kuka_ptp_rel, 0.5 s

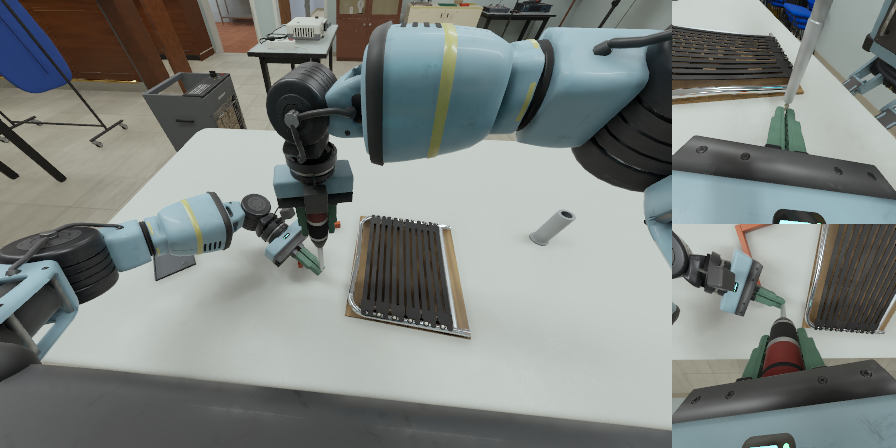R joints 137 2 -101 86 -69 82 68, 453 61 216, -4 -1 -100, 22 -98 0, 37. L joints 93 35 -90 76 144 -70 78, 462 73 45, -45 -80 -40, -87 49 1, 2. Torso joints 391. Base. Head 5 50. Camera 197 7 530, 64 5 -76, 8 -100 0

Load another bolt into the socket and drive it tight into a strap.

R: PTP_REL {A1 0.00, A2 -0.14, A3 -1.25, A4 0.07, A5 0.38, A6 -1.55, A7 9.85}
R: GRIP(25.1)
L: PTP_REL {A1 0.08, A2 0.07, A3 0.03, A4 0.14, A5 0.00, A6 0.01, A7 0.12}
L: GRIP(0.0)
